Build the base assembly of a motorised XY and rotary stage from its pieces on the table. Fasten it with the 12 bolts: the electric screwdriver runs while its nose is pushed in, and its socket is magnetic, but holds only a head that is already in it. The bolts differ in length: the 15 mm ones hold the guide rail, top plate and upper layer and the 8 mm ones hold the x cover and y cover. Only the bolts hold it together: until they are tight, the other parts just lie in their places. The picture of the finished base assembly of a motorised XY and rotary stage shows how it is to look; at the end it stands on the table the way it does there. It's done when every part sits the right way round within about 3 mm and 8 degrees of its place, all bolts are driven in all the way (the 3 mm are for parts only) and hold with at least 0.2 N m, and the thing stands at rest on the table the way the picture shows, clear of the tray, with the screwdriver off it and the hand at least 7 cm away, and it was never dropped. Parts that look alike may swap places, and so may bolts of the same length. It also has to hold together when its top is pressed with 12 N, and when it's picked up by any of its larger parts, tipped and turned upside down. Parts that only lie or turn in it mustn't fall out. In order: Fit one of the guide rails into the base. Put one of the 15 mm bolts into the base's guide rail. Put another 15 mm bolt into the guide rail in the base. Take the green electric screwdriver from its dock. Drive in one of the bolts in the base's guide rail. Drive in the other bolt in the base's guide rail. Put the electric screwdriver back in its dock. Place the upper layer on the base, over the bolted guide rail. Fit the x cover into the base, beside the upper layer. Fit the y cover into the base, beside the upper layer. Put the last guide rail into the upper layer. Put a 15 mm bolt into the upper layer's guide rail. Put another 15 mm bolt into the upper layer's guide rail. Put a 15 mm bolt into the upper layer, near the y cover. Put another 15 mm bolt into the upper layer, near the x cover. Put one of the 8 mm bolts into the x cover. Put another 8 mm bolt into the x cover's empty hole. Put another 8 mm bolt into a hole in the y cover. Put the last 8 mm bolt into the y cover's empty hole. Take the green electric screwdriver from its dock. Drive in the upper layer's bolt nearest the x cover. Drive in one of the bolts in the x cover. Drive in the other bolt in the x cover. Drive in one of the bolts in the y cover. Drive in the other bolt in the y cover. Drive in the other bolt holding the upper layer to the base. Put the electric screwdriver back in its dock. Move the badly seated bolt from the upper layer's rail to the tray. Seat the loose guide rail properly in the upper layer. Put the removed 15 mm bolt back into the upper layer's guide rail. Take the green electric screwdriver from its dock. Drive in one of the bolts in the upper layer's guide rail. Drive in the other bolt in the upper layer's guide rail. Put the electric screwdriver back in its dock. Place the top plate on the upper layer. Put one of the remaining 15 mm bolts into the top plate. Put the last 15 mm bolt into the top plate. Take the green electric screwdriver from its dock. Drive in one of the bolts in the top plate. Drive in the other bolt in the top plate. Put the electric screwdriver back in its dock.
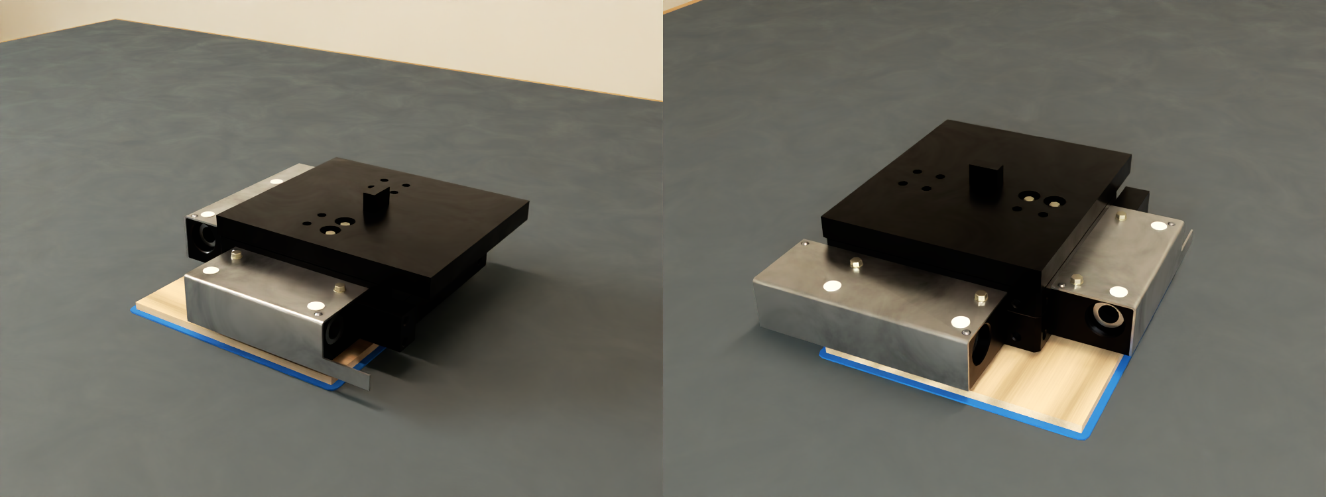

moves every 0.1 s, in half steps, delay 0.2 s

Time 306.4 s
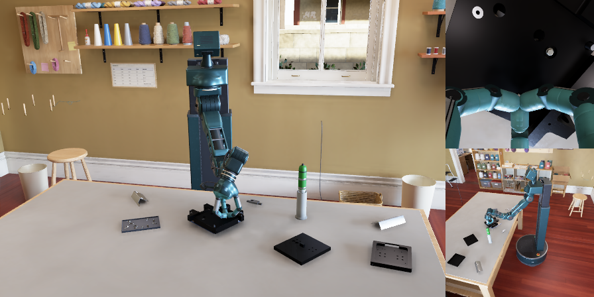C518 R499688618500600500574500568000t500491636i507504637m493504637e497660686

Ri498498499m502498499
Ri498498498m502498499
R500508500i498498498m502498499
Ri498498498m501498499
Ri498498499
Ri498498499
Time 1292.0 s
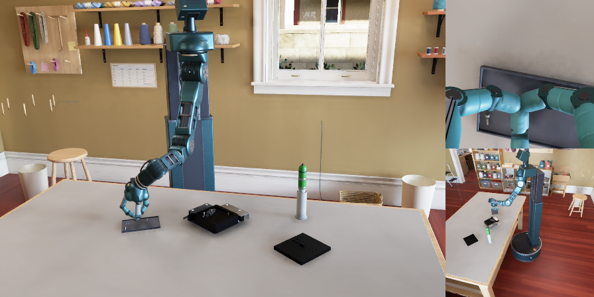C518 R407691627485599507597516481000t500492635i507504636m492504636e453633683

R474496502489530484500i496498497
R472496501489530484500i496498497
R474498502490528486500i496498497
R478502501493524489500i496498497
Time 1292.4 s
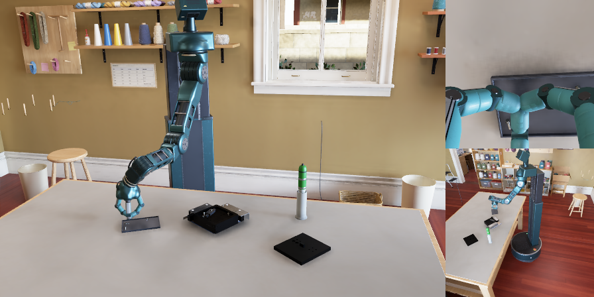C518 R402691627498600501592503460000t500492635i507504636m492504636e447630680

R482510503495516490500i496498497
R486520504496510494500i496498497
R490524505i496498497
R497518503i496498497
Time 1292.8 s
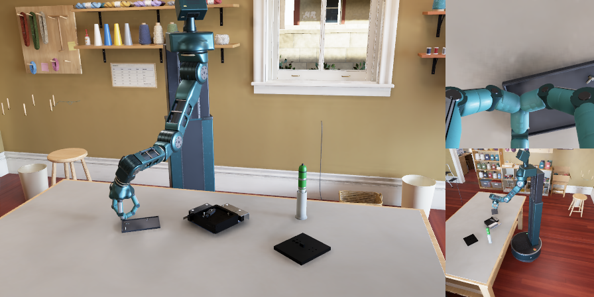C518 R398692628506600496585493447000t500492635i507504636m492504636e441627678

R497508503500500500500i496498497
R492504504i496498497m504497496
R492502506i496498497m504497496
R492500504i496498497
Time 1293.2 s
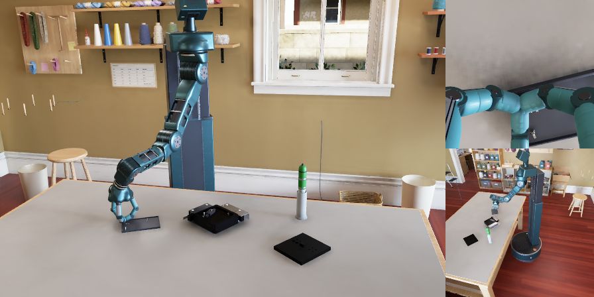C518 R396695628506600495584493446000t500492635i507504636m492504636e440626679

R494500504502500501500
R497498501503500503500
R499498502503500505500i496498497
R500498500503500505500i496498497
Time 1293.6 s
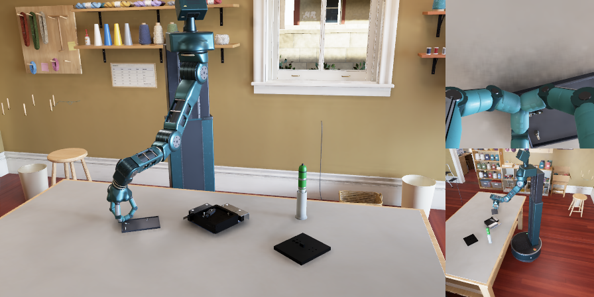C518 R395695629505600496584493446000t500493635i508504636m492504636e439626679

R499500502503500505500i496499497
R497500501503500505500i496499497
R497500501503500503500i496499497
R497500501503500503500i496499497
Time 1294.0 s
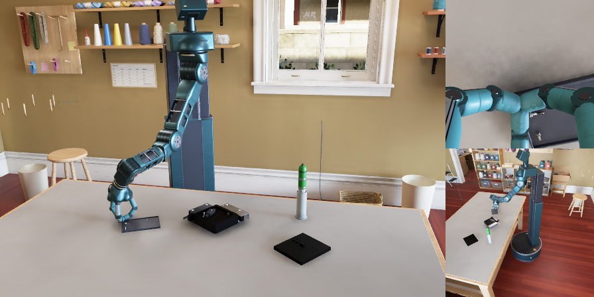C518 R395695629502600498584497446000t500493635i508504636m492504636e440626678

R497500501i496499497
Ri496499498m504497497
Ri496499498m504497497
Ri496499498m504497497
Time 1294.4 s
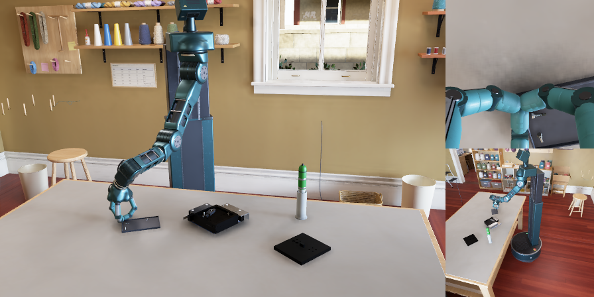C518 R394695630500600499584500446000t500492635i508504636m492504636e440626678

Ri496499497m504497496
Ri496499497m504497496
Ri496499497m504497496
Ri496499497m504497496
Ri497499498m503497497
Rt500501500i497500499m503498498
Ri498500499m502498498
Rt500500501i498500499
Rt500500501i499500500m501499499
R500500500t500500499i500500499m500500499
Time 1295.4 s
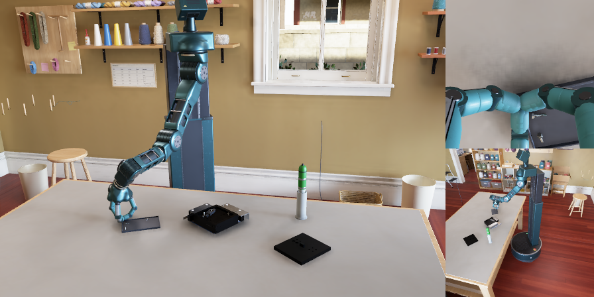C518 R394695630500600499584500446000t500492635i508504636m492504636e440626678

Rt500498500i502501500m498501500
Rt500495501i503502500m497502500
hold
hold
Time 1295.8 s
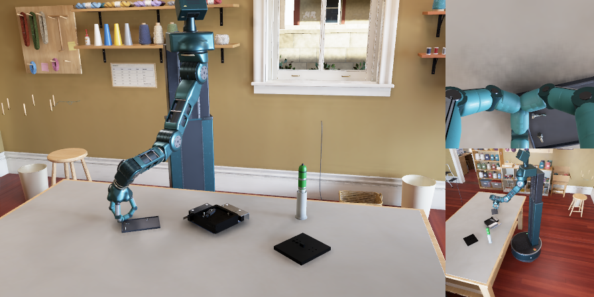C518 R394695630500600499584500446001t500492635i508505636m492505636e440626678

hold
R501504498
hold
R503502499
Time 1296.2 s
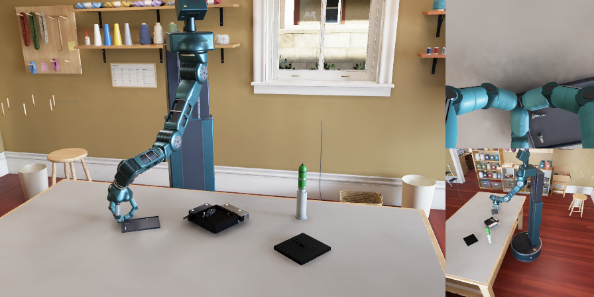C518 R394695630500600499584500446008t500488636i511506637m489506636e440626678

hold
hold
hold
hold
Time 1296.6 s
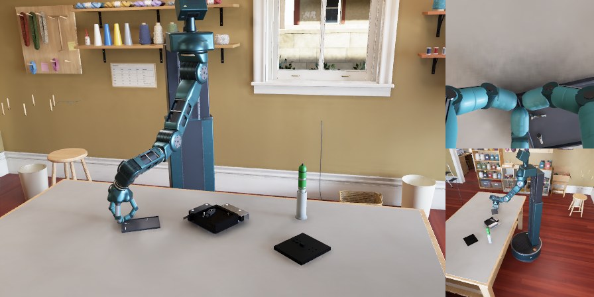C518 R395695629500600499584500446008t500487636i511506637m489506636e440626678

hold
hold
hold
hold
hold
hold
hold
Rt500498500i502501500m498501500
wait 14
Rt500499500i501501500m499500500
R500496500t500498500m499501500
R500490500t500499500
R505484497t500494500i505503500m495503500
R513482494t500493500i507504500m493504500
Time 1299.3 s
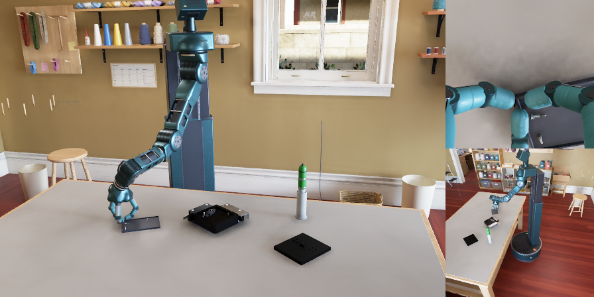C518 R395695629500600499584500446014t500485636i513508637m487508636e440626678

R513488492
Rt500497500
hold
hold
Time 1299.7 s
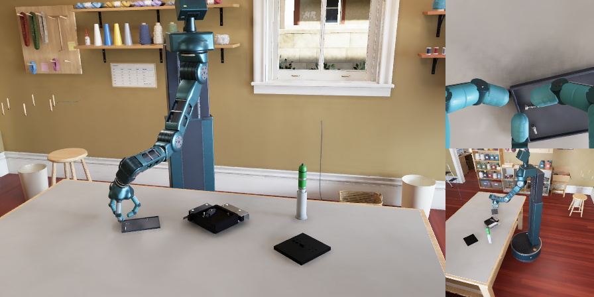C518 R396692628500600499584500446027t500478636i519511637m481511636e441626678

hold
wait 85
R500496500m501500500
R500484500501498498500
R498468499504496495500t500502500i498499500m502499500
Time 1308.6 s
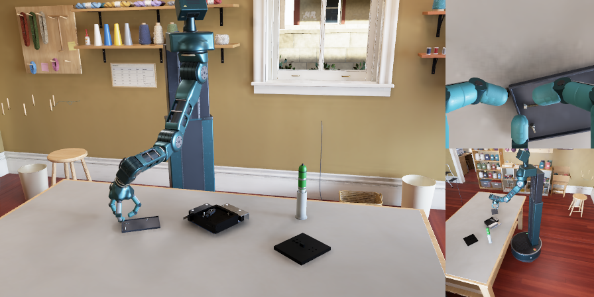C518 R396692628500600499584500446030t500477636i520512637m480512636e441626677

R492448497508490490500t500503499i497498498m502499499
R489432496511486485500t500505497i494496496m505497497
R487420496513484479500t500508495i490494493m510494493
R487414496513482479500t500508496i490494494
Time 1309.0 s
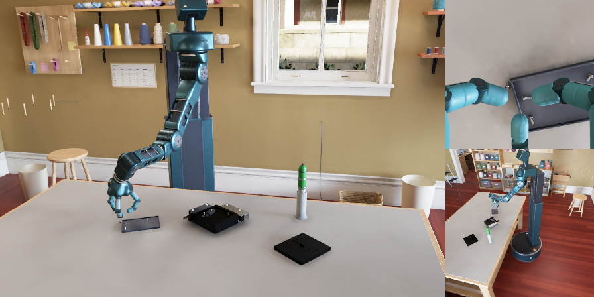C518 R396686628503600502586498449027t500478636i519511636m481511636e440625676

R489418496513482479500t500509496i489494493m510494493
R491428497512484483500t500505499i495497498m505497498
R492444497511488487500t500494505i508505507m493504507
R494462498507492492500m493504507
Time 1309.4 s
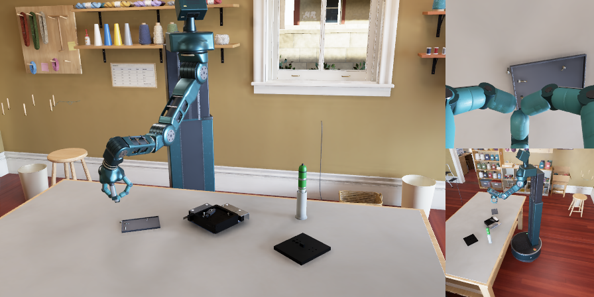C518 R394669628516598512591490459004t500488631i508505629m491505629e434616670

R496480499504496495500
hold
hold
hold
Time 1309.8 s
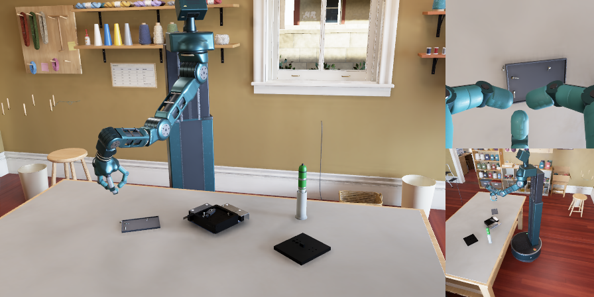C518 R393661627522596519592486464018t500483636i515509636m485509636e430610666

hold
R500504500
R500514500e500514500
R502528501e500530500
R502542501e500546500
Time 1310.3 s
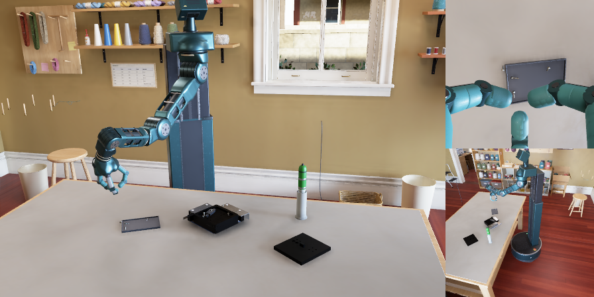C518 R393661627522596519592485464020t500482636i516509636m484509636e430609666

R501552498e500554500
R500562500e500564500
R500566500e498570499
R500568500e499576497
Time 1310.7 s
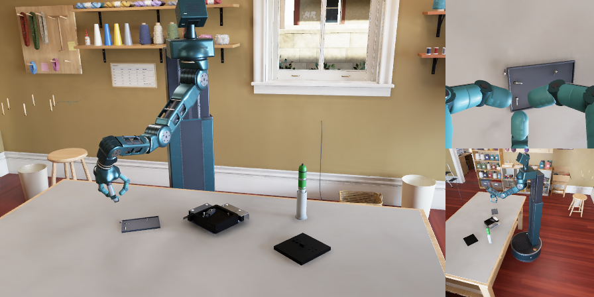C518 R393671627522596519592485464020t500482636i516509636m484509636e430617667

R500564500e497578497
R498556499e496576494
R499544497e496568494
R499528497e496554492
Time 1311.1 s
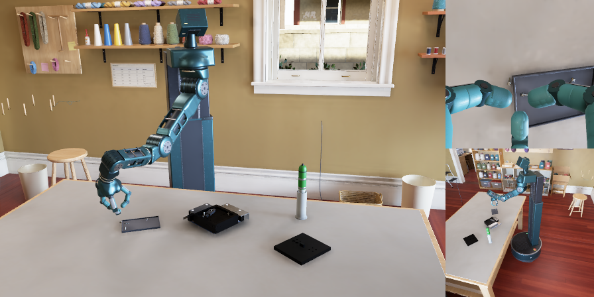C518 R393684628522596518592486465020t500482636i516509636m484509636e431628667

R499512497e496536492
hold
hold
hold
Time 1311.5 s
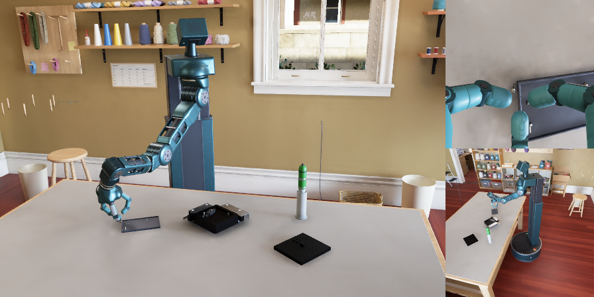C518 R393689627522596519592485464020t500482636i516509636m484509636e430637667

hold
hold
hold
hold
R502504501
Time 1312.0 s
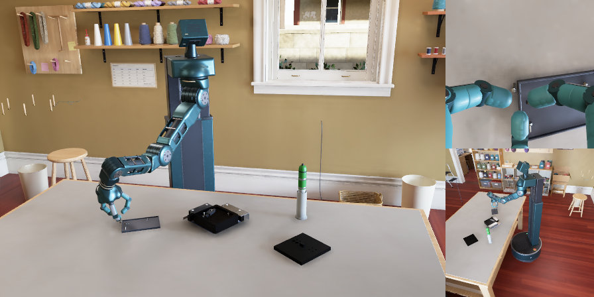C518 R393689627522596519592485464020t500482636i516509636m484509636e430638666

R502510501500502500500
R502514501
R500516500
R500514500
R500508500
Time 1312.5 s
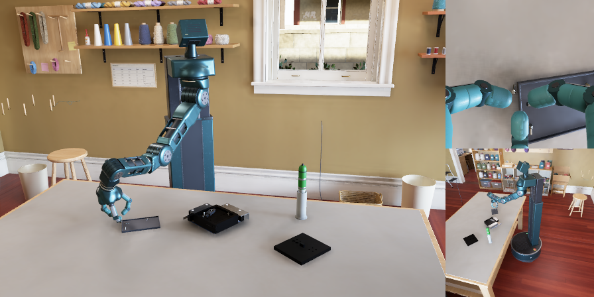C518 R393691627523596519592485463020t500482636i516509636m484509636e430638666

hold
hold
hold
hold
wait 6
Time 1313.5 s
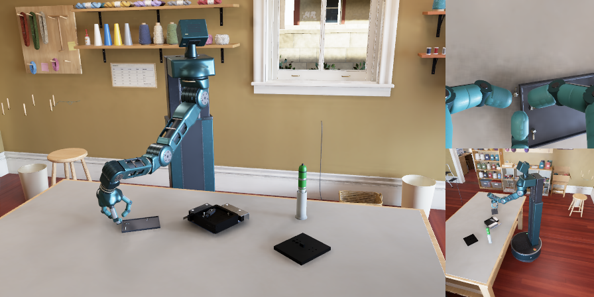C518 R393693627523596519592485463020t500482636i516509636m484509636e430638667

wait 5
Rt500504500i497498500m503498500
R499504502i496498500m504498500
R499508502t500501500i499500500m501499500
R499514502t500502499i497499498m503498498
R499516502t500502499
R499514502
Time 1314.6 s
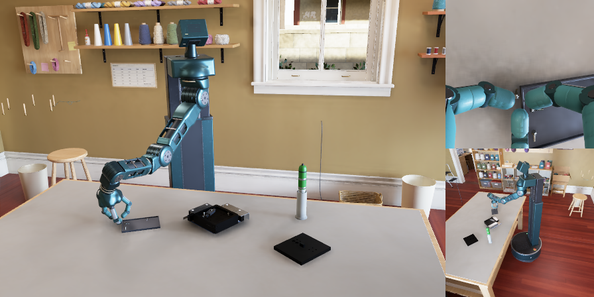C518 R393694628523596519592485463014t500485636i513508636m487508636e430639667

R500512500
Rt500501500i499499500
R500504500
R499500502m501499500
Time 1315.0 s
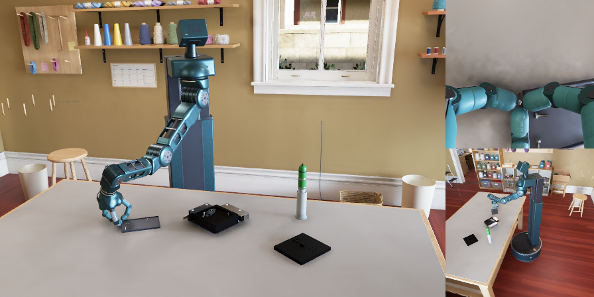C518 R393697628523596519592485463009t500487635i511507634m489506635e430639667

R498500506t500501500
R497500508497500503500i499499500
R500500506496500505500
R500500506496500507500t500501500m501499500
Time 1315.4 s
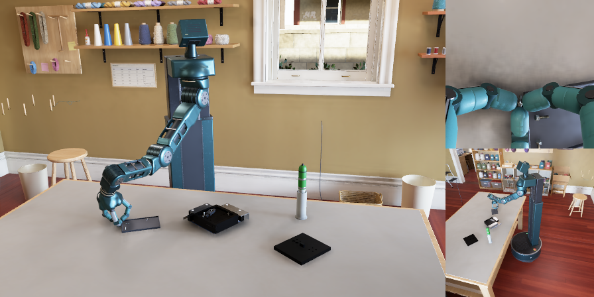C518 R393697628522596518592486463007t500488635i511506634m490506635e430639667

R501500504496500507500
Rt500501500
R501500504497500503500t500501500i499499500
R499500508491500509500
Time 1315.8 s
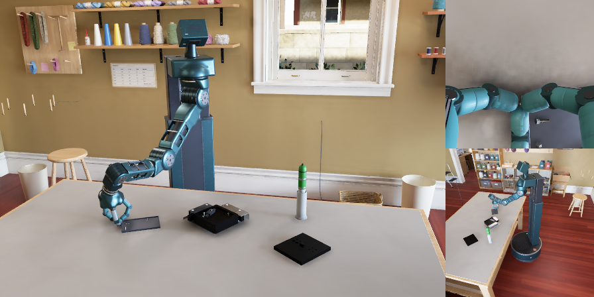C518 R392697629518597515593489464005t500489635i509505634m491505635e432644670

R499500515485500518500t500501500m501499500
R500500519482500521500
R500500519483500520500t500501500
R498500518489500515500i499500501
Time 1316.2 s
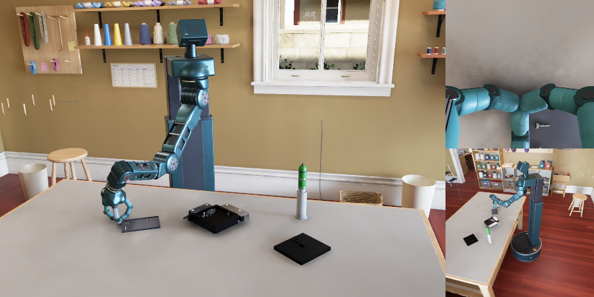C518 R392697631509599508593494465003t500490635i508505634m492505635e435650675

R496500518492500510500t500501500i499499500m501499500
R497500516
R497500516
R496500518t500501500i499499500
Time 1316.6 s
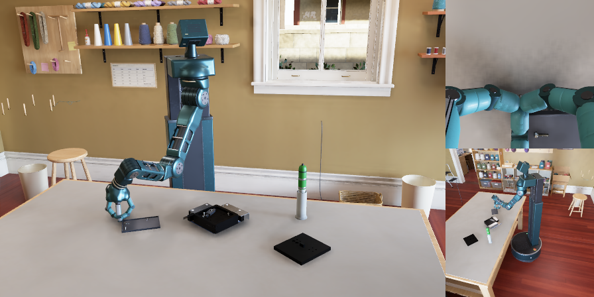C518 R391697635500600499594500465001t500491635i508505635m492505635e440657682

R496500518
R497500516
R497500516t500501499m502499499
R497500516
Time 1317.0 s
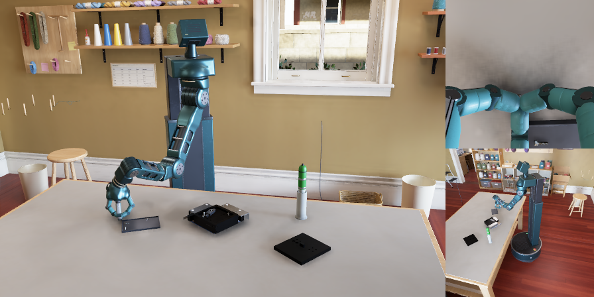C518 R390697638500600499594500465001t500491636i508505635m492504635e440659685

R497500516i498499499
R497502508
hold
Rt500499500i501500500m499500500
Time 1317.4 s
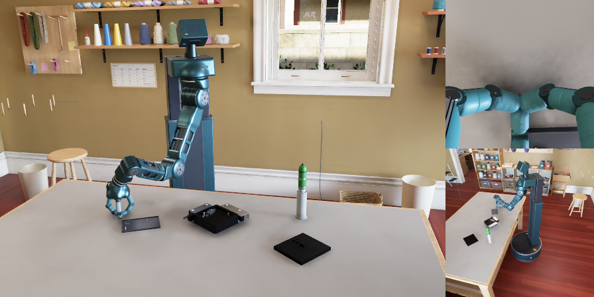C518 R390697641500600499594500465001t500491635i508505635m492504635e441661687

Rt500496501i503502501m497502501
Rt500495501i504503501m495503501
hold
hold
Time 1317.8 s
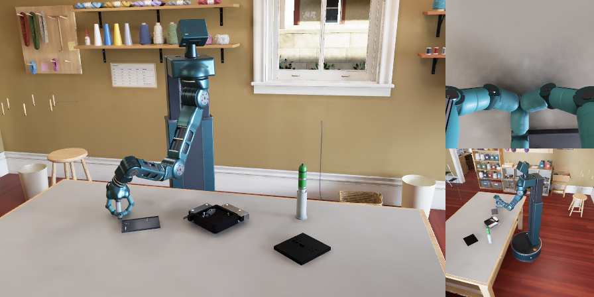C518 R390697641500600500594500465005t500489636i509505636m491505636e441661687

R500498500t500499500
R500494500i501501500
R500488500t500496500i503502500m497502500
R500480500t500492500i507504500m493504500
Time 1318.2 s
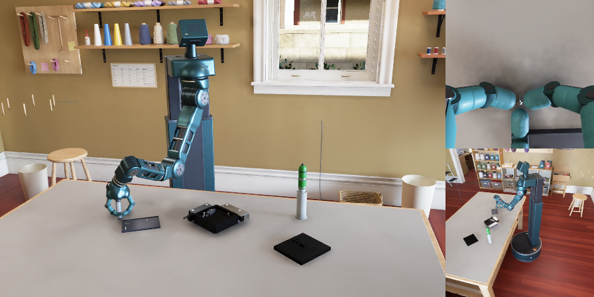C518 R390697641500600500594500465012t500486637i512507636m487507636e441661687

R500478500
R500486500
hold
hold
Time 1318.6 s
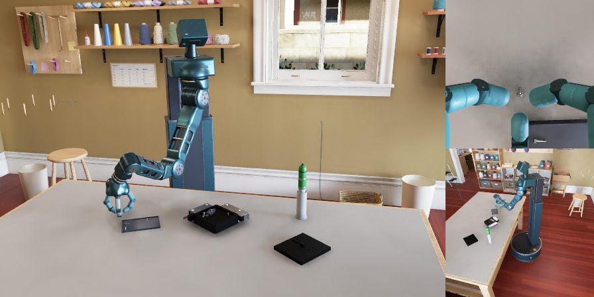C518 R390693641500600499594500465026t500478637i518510636m482511636e440660686

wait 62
R500498500501500498500
R500498500504500495500
R498496499510500489500
R499496497514500484500
R497494497518500479500
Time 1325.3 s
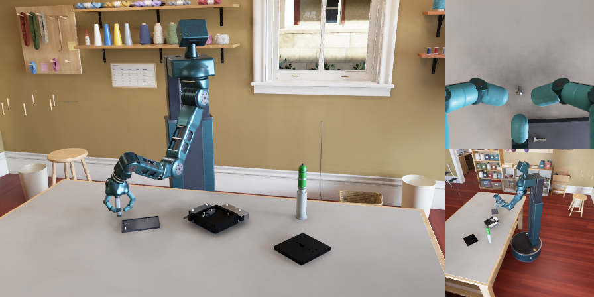C518 R390693641501600501594499465028t500478637i519511636m481511636e439659685

R499492497518500479500
R498492499517500480500
R498494499513500485500
R498496499508500490500
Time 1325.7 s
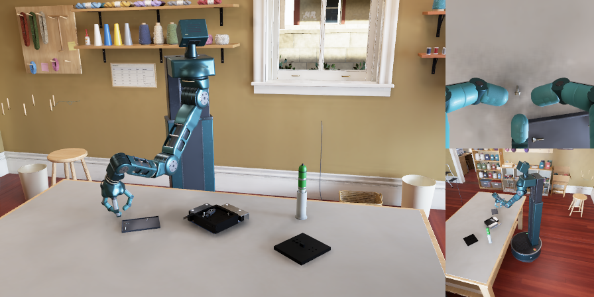C518 R390692641515598512593490464028t500478637i519511636m481511636e434653679

R500498500504500495500
hold
hold
hold
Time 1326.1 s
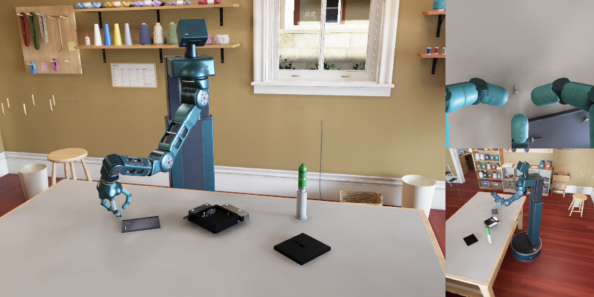C518 R390691641523596519592485463028t500478637i519511636m481511636e430648676

hold
R500496500
R500488500e500488500
R500474500e500474500
R500462500e500460500
R500454500e500452500
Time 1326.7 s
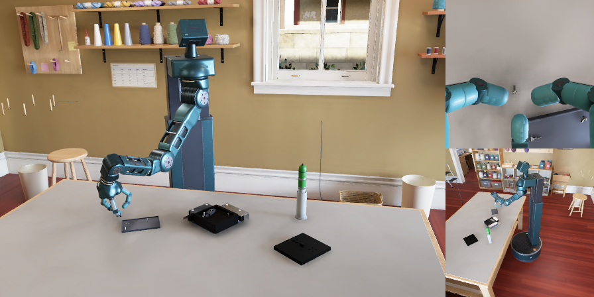C518 R390690641523596519592486463028t500478637i519511636m481511636e430647676

R500444500e500442500
R500436500e500434500
R500430500e501424503
R502428501e503416503
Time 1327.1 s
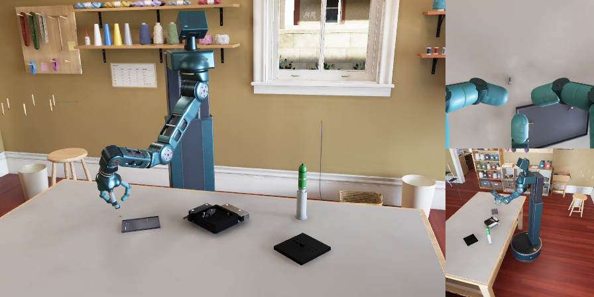C518 R390680641523596519592486463028t500478637i519511636m481511636e430638676

R502424501e504408506
R502426501e506402508
R500430500e507398511
R501438503e508398513
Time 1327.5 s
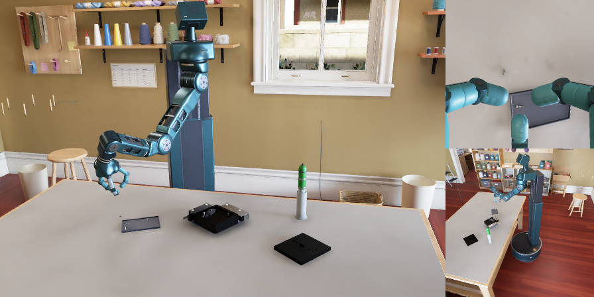C518 R390665641523595519592485463028t500478637i519511636m481511636e429627675

R501446503e509400516
R501456503e511408516
R501466503e511416516
R501480503e511432516
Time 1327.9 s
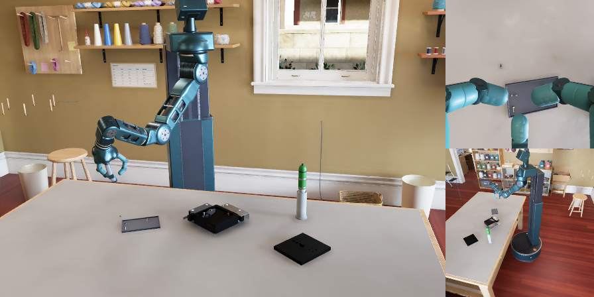C518 R390652641523595519592485463028t500478637i519511636m481511636e429616674

Re509450516
Re509464511
hold
hold
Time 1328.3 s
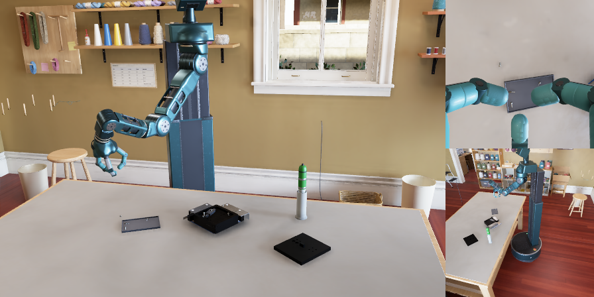C518 R390647641523595519592485463028t500478637i519511636m481511636e430607675

hold
hold
hold
hold
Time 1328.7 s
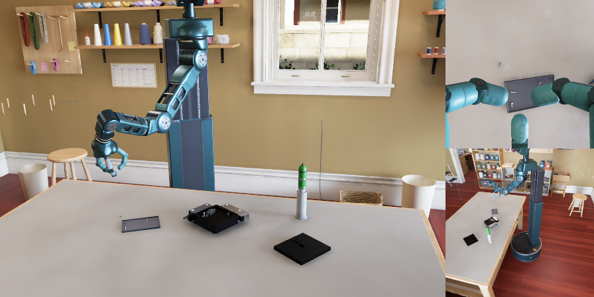C518 R390648641523596519592485463028t500478637i519511636m481511636e430605676

R500508500500492500500
R502528501498480499500
R502552501498466499500t500502499i498499499m501499499
R502570501497452501500t500504498i496498498m504498498
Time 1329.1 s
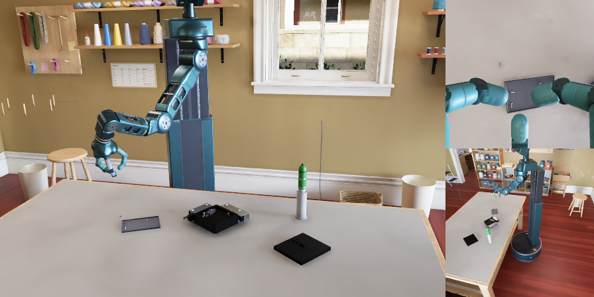C518 R390649641522596520593485467028t500478637i519511636m481511636e430605676

R500584500495440503500t500506497i493496496m507496496
R502592501495436503500t500508496i490494494m510494494
R502594501495434503500
R502594501495432503500t500505498i494497497m506497497
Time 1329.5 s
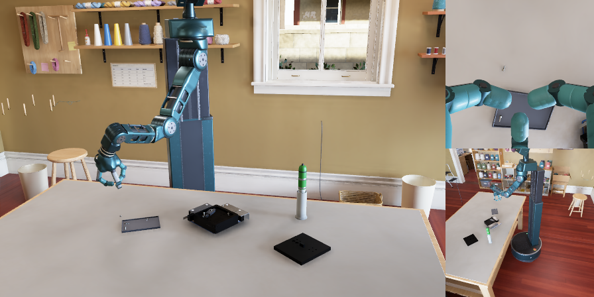C518 R389664641514596524599485502017t500483634i514508634m485508633e435611681

R502592501495436503500t500495505i506504506m494503506
R502584501496448501500t500494505
R502570501496462501500i507504505
R500554500496478501500
